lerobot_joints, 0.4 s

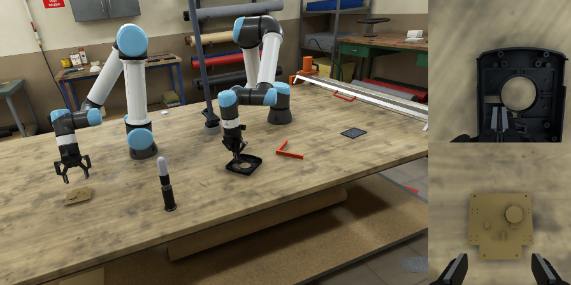R joints -92 -8 147 139 68 89, 275 -726 66, 38 -1 -93, -3 -100 0, 73. L joints 40 24 106 127 94 -15, 417 -29 60, 1 9 -100, 82 57 6, 2. Camera 1444 -449 684, -85 27 -45, 34 94 -9
{"right_j1.pos": -92.1, "right_j2.pos": -7.8, "right_j3.pos": 146.8, "right_j4.pos": 138.9, "right_j5.pos": 67.6, "right_j6.pos": 89.3, "right_grip.pos": 85, "left_j1.pos": 39.8, "left_j2.pos": 23.6, "left_j3.pos": 105.8, "left_j4.pos": 126.7, "left_j5.pos": 94.2, "left_j6.pos": -15.0, "left_grip.pos": 2}

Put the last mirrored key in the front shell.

{"right_j1.pos": -92.1, "right_j2.pos": -7.8, "right_j3.pos": 146.8, "right_j4.pos": 138.9, "right_j5.pos": 67.6, "right_j6.pos": 89.3, "right_grip.pos": 85, "left_j1.pos": 39.8, "left_j2.pos": 24.6, "left_j3.pos": 107.5, "left_j4.pos": 130.3, "left_j5.pos": 93.9, "left_j6.pos": -15.9, "left_grip.pos": 0}
